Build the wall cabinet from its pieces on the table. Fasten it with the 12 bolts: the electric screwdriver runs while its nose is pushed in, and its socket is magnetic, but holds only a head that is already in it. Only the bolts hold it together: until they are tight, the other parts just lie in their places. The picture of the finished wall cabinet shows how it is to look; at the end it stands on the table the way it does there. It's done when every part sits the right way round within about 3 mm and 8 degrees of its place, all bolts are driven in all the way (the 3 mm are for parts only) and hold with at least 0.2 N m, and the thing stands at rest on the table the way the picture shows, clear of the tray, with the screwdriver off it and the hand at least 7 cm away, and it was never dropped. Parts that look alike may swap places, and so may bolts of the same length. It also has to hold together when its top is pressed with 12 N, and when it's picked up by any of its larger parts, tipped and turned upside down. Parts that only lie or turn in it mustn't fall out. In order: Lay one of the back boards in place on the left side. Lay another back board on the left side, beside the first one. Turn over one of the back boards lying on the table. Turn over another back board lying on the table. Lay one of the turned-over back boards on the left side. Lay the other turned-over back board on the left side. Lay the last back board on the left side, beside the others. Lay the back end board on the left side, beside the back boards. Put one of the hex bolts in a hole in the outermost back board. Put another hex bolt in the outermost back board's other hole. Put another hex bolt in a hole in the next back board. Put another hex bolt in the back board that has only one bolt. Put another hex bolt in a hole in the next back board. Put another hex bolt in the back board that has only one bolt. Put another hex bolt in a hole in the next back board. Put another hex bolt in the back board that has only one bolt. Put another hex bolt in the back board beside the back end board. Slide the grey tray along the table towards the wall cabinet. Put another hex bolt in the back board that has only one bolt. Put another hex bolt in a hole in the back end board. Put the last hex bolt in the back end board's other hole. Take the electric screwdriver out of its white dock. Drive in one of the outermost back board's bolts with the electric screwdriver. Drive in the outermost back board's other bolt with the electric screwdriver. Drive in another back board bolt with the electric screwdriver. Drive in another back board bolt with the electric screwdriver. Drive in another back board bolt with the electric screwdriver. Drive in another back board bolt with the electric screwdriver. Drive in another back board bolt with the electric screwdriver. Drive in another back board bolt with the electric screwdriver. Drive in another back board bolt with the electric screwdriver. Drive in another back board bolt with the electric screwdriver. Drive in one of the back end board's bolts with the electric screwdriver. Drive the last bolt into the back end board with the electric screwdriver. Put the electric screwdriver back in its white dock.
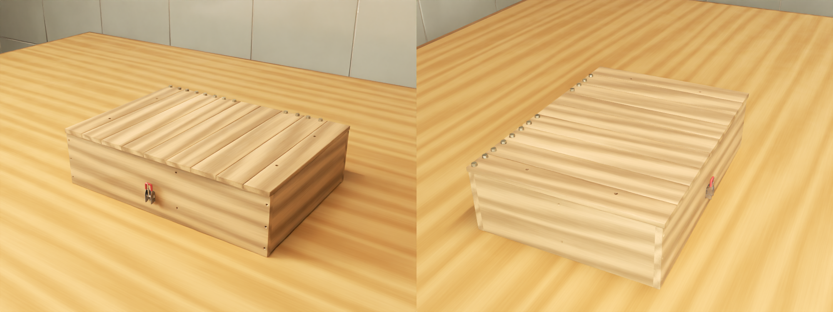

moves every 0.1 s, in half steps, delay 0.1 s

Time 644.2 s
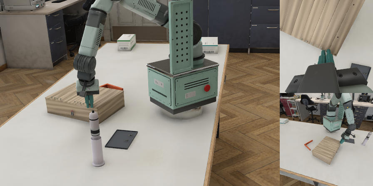C521 R435668654496595531600501507006e471545668

hold
hold
hold
hold
hold
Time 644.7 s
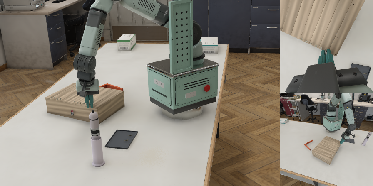C521 R435668654496595531600501507006e471545668

hold
hold
hold
hold
hold
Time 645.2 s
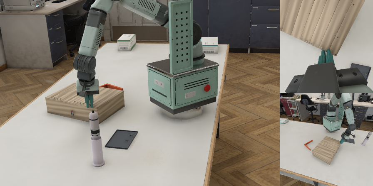C521 R435668654496595531600501507006e471545668

hold
hold
hold
hold
hold
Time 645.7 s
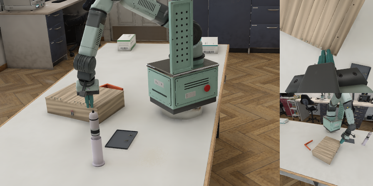C521 R435668654496595531600501507006e471545668

hold
hold
hold
hold
hold
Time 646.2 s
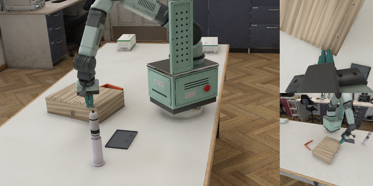C521 R435668654496595531600501507006e471545668

hold
hold
hold
hold
hold
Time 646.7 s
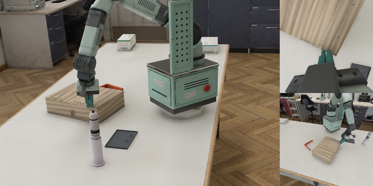C521 R435668654496595531600501507006e471545668

hold
hold
hold
hold
hold
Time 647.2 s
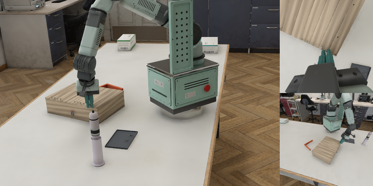C521 R435668654496595531600501507006e471545668

hold
hold
hold
hold
hold
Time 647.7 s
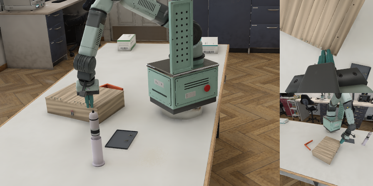C521 R435668654496595531600501507006e471545668

hold
hold
hold
hold
hold
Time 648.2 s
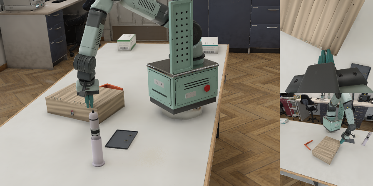C521 R435668654496595531600501507006e471545668

hold
hold
hold
hold
hold
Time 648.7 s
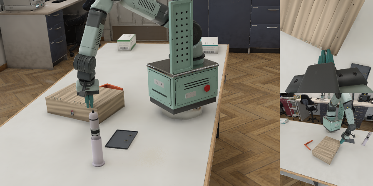C521 R435668654496595531600501507006e471545668

hold
hold
hold
hold
hold
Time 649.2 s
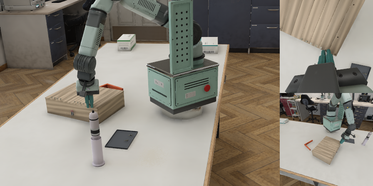C521 R435668654496595531600501507006e471545668

hold
hold
hold
hold
hold
